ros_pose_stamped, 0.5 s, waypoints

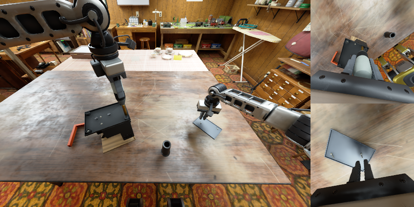R 502 -292 47, 0 0 -100, 19 98 0, 11. L 408 131 332, 0 1 -100, -82 -58 -1, 37. Base. Head 0 46. Camera 120 0 564, 70 0 -72, 0 -100 0
right_pose: {position: {x: 0.5017, y: -0.2921, z: 0.0471}, orientation: {x: 0.096, y: 0.995, z: 0.001, w: 0.001}}
right_gripper: {position: 0.0113}
left_pose: {position: {x: 0.4079, y: 0.1314, z: 0.3315}, orientation: {x: -0.887, y: 0.461, z: 0.001, w: 0.003}}
left_gripper: {position: 0.0369}
base: {forward: 0.0000, left: 0.0000, turn_left: 0.000}
head: {pan: 0.000, tilt: 0.801}

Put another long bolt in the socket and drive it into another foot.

right_pose: {position: {x: 0.5017, y: -0.2921, z: 0.0431}, orientation: {x: 0.096, y: 0.995, z: 0.001, w: 0.002}}
left_pose: {position: {x: 0.4080, y: 0.1323, z: 0.3247}, orientation: {x: -0.887, y: 0.461, z: 0.003, w: 0.002}}
left_gripper: {position: 0.0269}
base: {forward: -0.0001, left: 0.0000, turn_left: 0.000}
